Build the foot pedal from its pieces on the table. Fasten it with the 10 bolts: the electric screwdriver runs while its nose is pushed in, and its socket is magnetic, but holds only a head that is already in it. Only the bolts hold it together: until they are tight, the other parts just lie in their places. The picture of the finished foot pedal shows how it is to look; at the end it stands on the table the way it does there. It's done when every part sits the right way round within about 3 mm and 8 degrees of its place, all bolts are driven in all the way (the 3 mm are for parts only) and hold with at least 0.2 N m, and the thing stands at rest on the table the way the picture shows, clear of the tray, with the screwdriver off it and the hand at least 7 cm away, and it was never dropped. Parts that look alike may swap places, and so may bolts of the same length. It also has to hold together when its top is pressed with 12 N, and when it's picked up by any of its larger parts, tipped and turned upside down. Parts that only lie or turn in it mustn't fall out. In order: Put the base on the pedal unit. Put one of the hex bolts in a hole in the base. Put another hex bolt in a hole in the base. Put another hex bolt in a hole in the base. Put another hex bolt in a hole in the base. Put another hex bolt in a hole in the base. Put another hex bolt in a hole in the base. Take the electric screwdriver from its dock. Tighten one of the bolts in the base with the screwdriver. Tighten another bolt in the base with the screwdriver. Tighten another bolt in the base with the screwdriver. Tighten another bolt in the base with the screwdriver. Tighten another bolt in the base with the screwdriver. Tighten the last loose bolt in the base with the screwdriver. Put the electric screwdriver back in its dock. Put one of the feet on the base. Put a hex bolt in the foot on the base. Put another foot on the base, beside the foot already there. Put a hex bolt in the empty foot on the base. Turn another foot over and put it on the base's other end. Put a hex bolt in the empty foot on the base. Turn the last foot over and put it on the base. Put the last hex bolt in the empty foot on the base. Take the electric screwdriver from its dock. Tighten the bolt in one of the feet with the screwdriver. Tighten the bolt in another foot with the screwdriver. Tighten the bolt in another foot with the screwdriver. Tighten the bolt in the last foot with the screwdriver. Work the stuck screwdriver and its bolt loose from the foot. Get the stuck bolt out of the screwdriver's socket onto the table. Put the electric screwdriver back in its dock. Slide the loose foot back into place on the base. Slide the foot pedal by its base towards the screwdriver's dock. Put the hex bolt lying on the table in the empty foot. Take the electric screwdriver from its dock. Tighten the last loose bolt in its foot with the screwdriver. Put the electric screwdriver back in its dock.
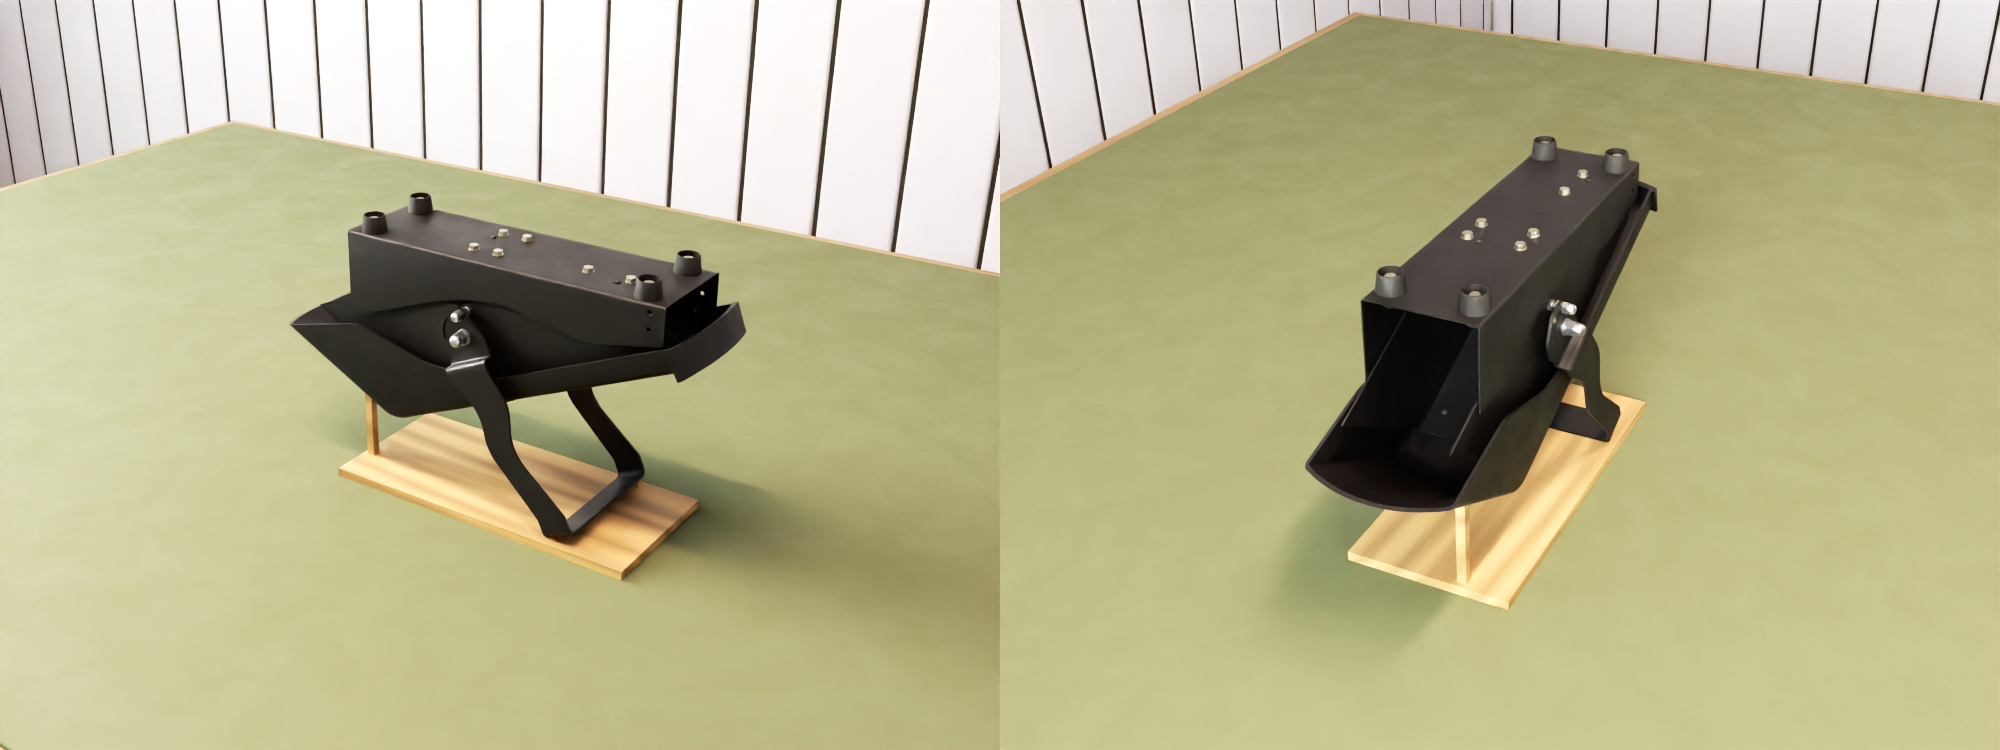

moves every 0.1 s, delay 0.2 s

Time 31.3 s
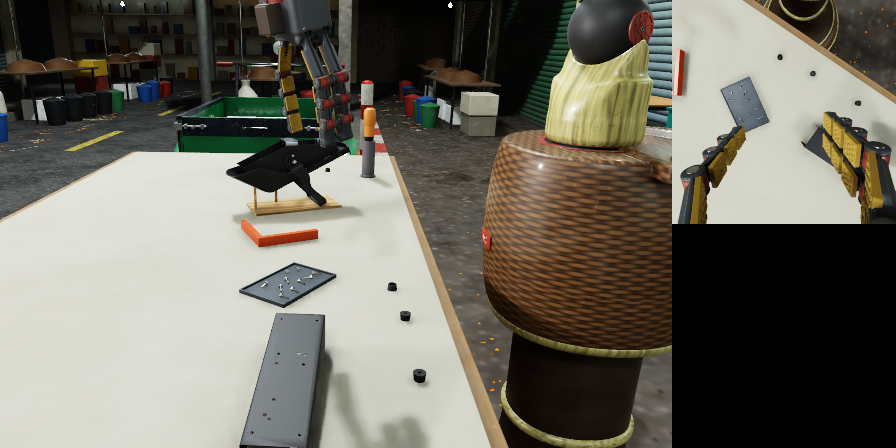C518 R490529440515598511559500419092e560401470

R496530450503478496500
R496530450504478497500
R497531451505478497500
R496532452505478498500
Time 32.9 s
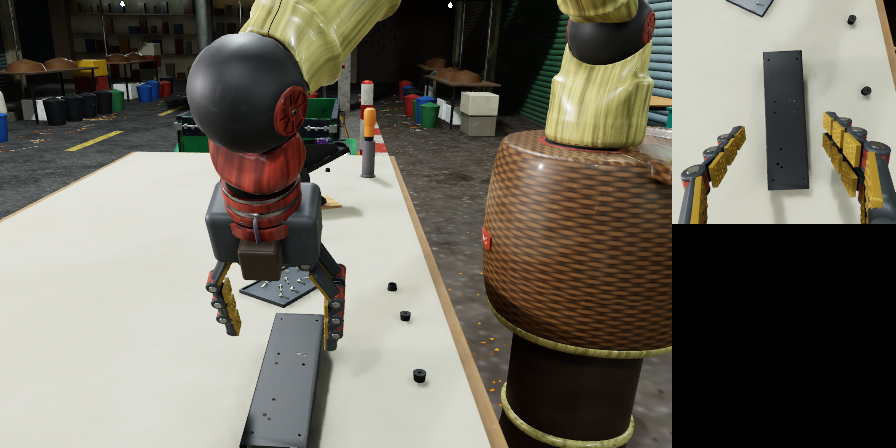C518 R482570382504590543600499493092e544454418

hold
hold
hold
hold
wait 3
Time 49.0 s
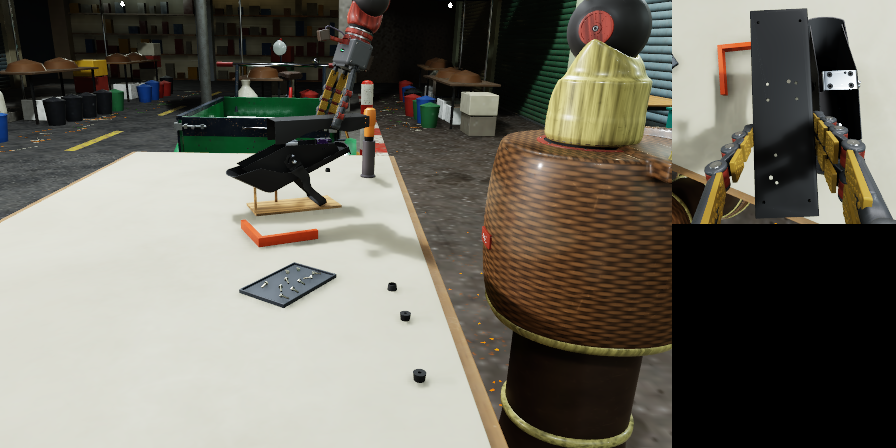C518 R496542573470595489463500593066e572401534

R479499526
R480502524
R486508517
R493512510500500502500
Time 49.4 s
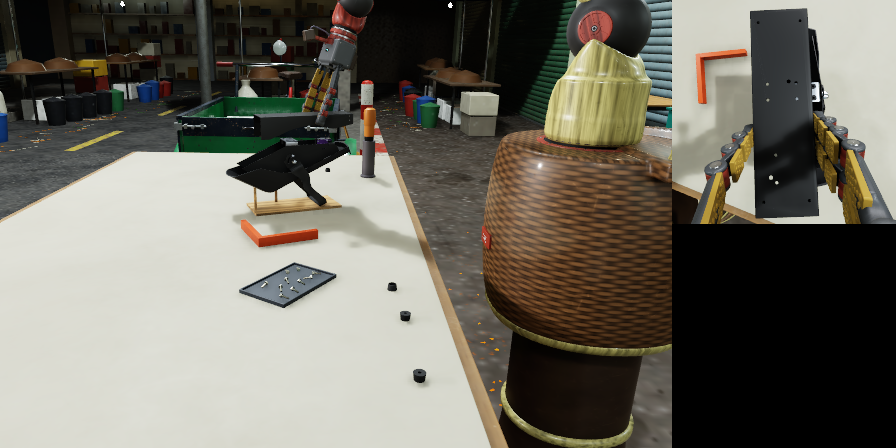C518 R487542585469595489464499593066e567406541

R499513504
R501511501
R501506499
hold
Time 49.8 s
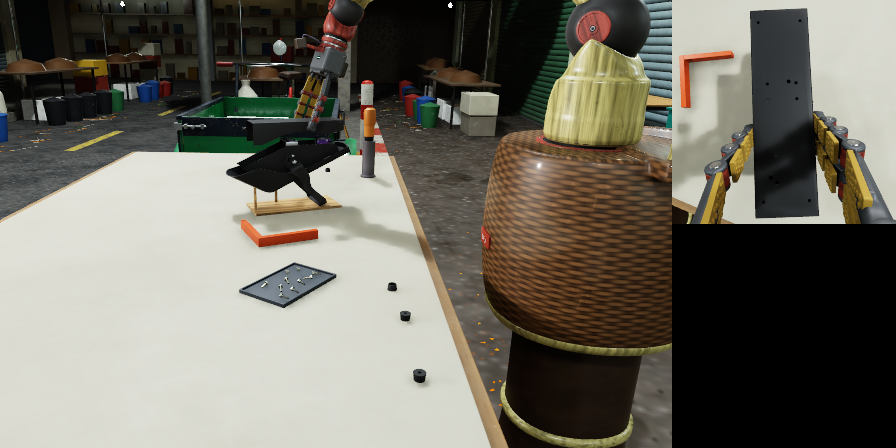C518 R483547590469594488464499593066e563412546

hold
hold
hold
hold
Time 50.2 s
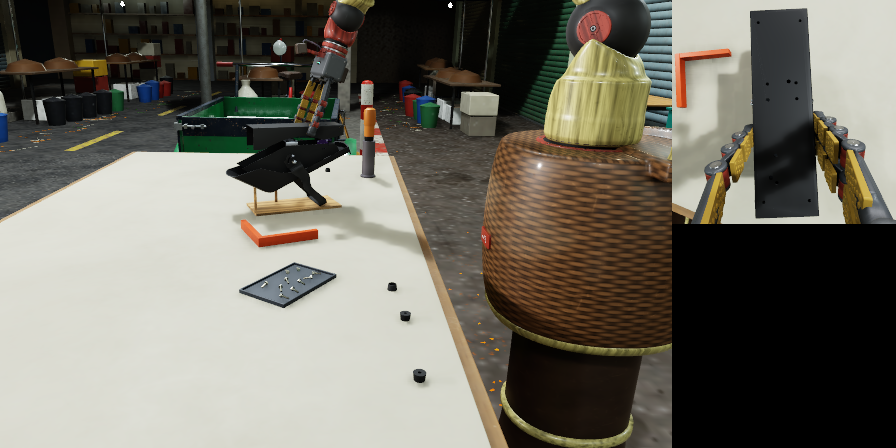C518 R483549590468594489464499593066e562413547

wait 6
R502499499
R502501498501500500500
R502502498
R501501498
R501500499500500500500
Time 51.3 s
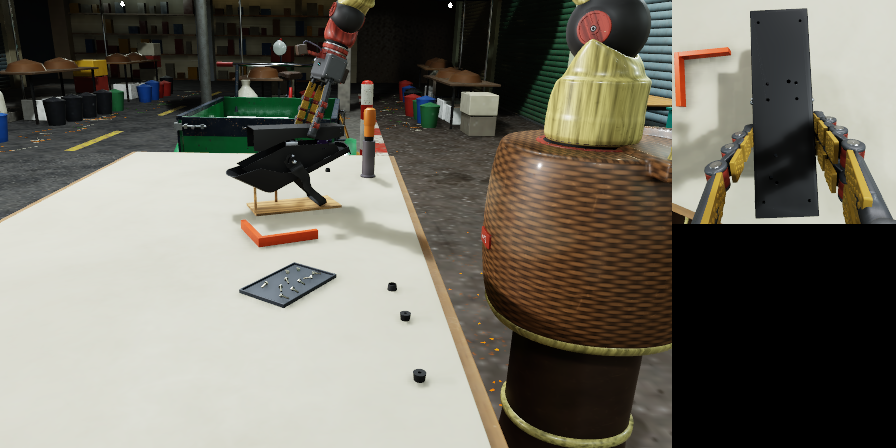C518 R483550590469594489464499593066e562413547

R501500499
R502500499
R502500499
R502500499
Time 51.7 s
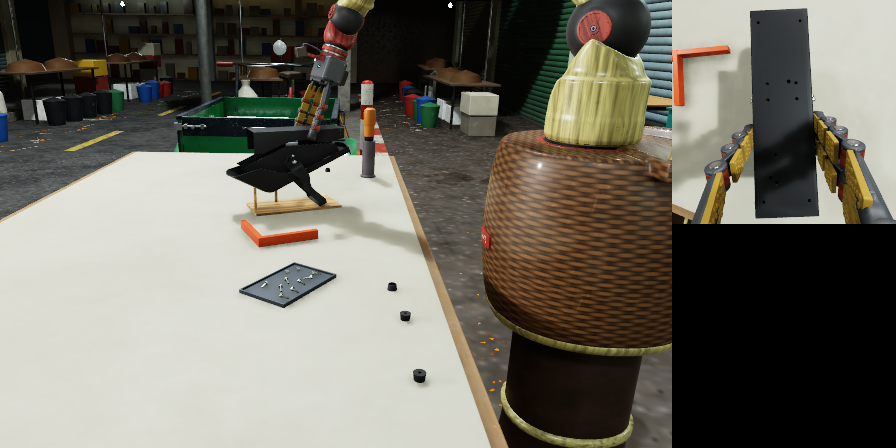C518 R483551590469594489464499593066e561414547

R501500499
R501500499
R501500498
R501500498
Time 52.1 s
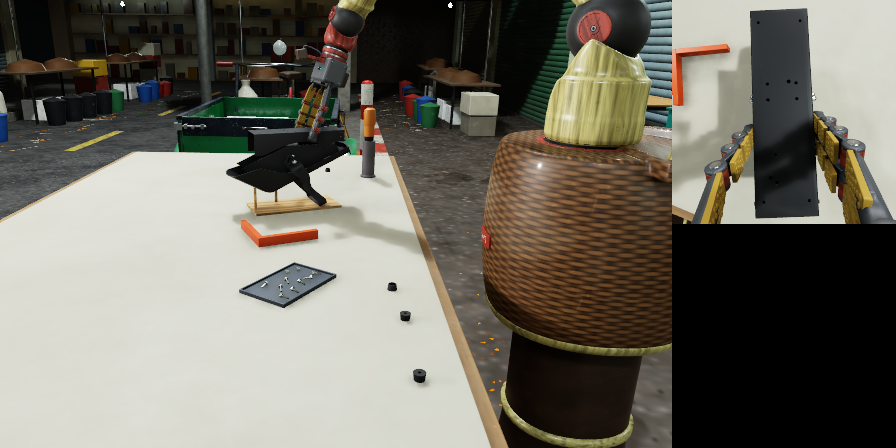C518 R483552590469594489464499593066e561414547

R501502499
R501503499
R501503499
R501502499
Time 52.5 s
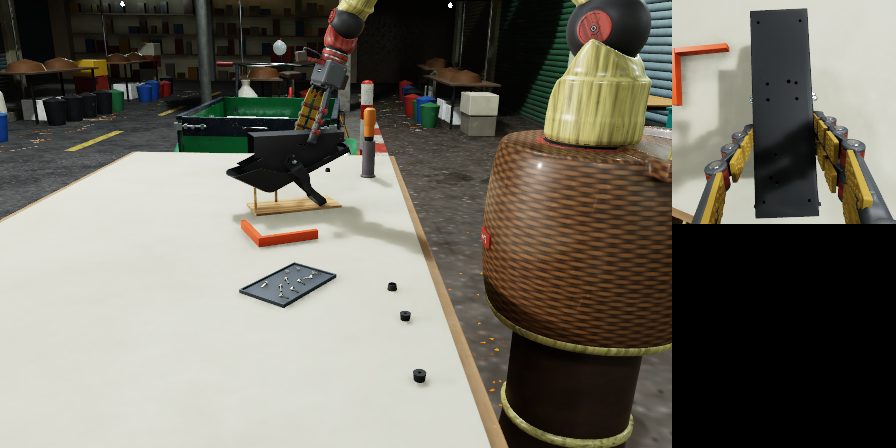C518 R483554590469594489464499593066e560415548

R501502499
R501502499
R501501499
R502500499
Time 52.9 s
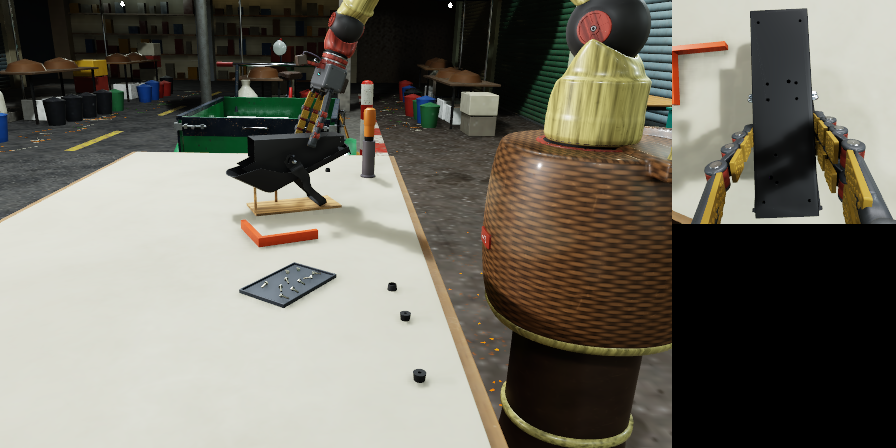C518 R483556590469594489464499593066e560416548

R502500499
R501500499
R500500499
R501498499
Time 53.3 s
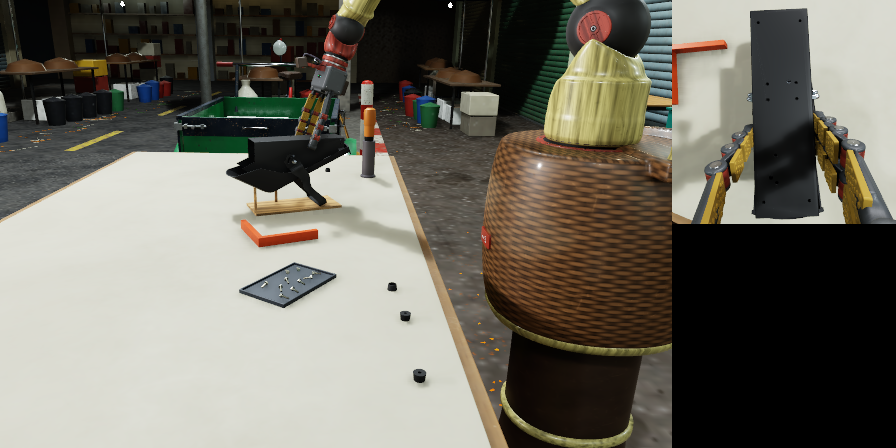C518 R483557590469594489464498593066e559416549

hold
R502497499
hold
hold
hold
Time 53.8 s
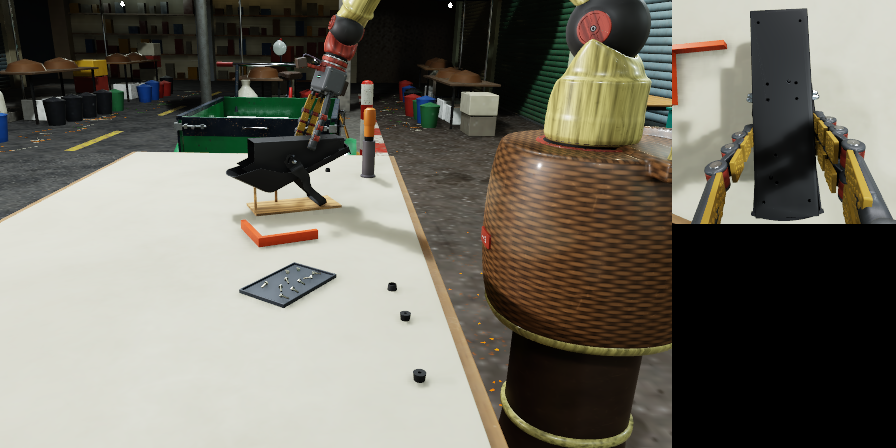C518 R483557590469594489464498593066e559417549

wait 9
R501498499
R501499500
hold
R502499500
hold
R502498499
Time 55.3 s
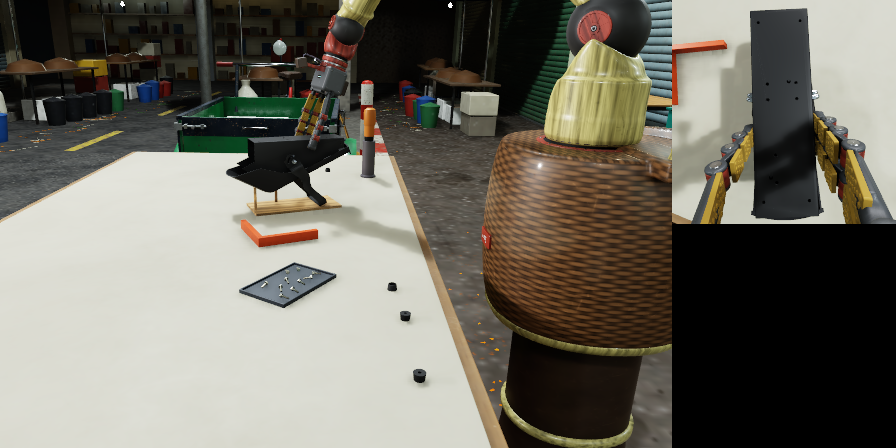C518 R483557590469594489464499593066e559417549

R501498499
R500498498
hold
R499499498
R500498499
hold
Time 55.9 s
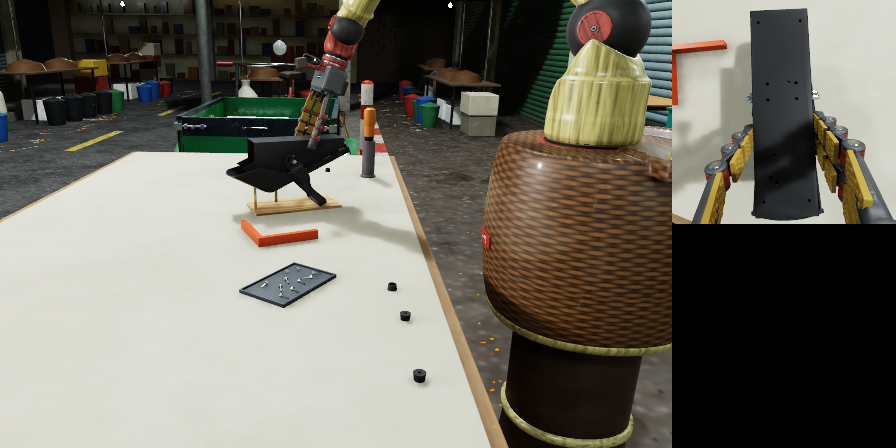C518 R483557590469594489464499593066e559417549

R501497500
R502498500
R502499500
hold
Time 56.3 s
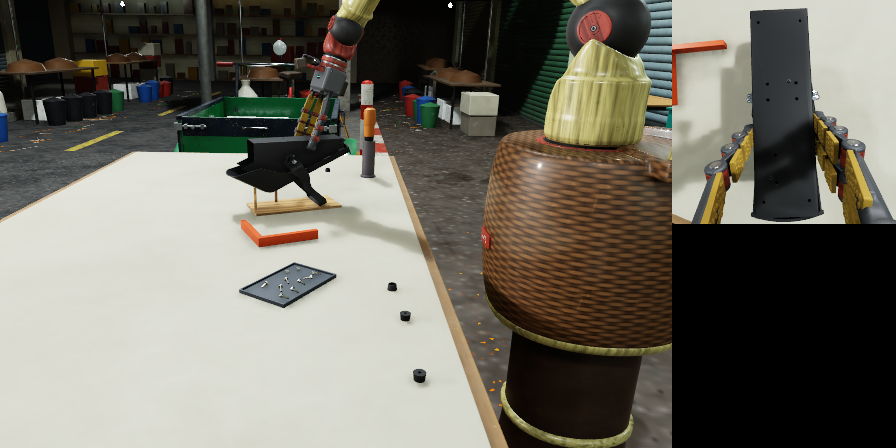C518 R483557590469594489464499593066e559417549

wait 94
R501498499
R501497499500500501516
R501498499500500500500
hold
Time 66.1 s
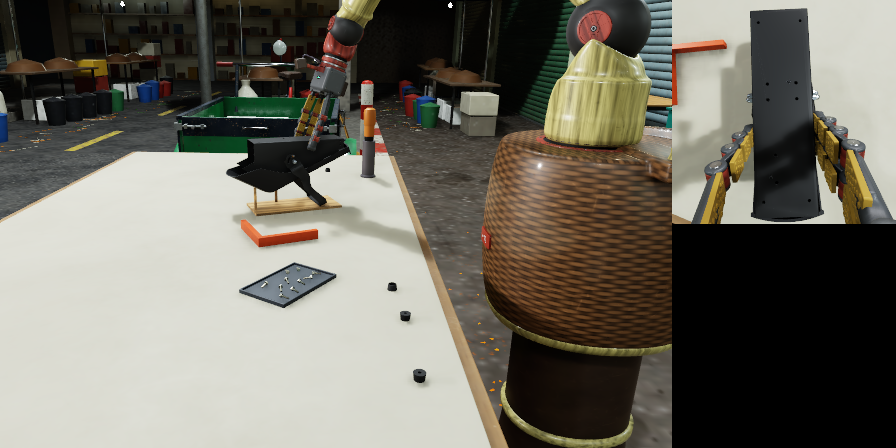C518 R483558590469594489464499593066e559417549

hold
hold
hold
R501498498
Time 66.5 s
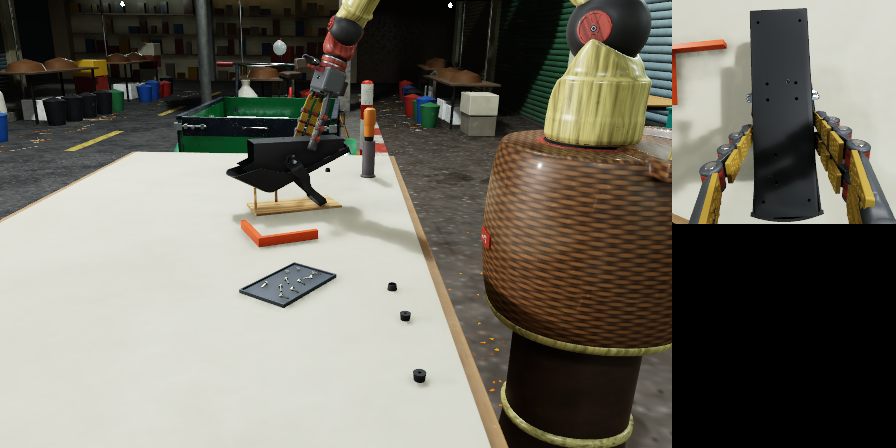C518 R483557590469595489464499593076e559417549

R501492498
R501483498
R501478498
R501480497500499500500
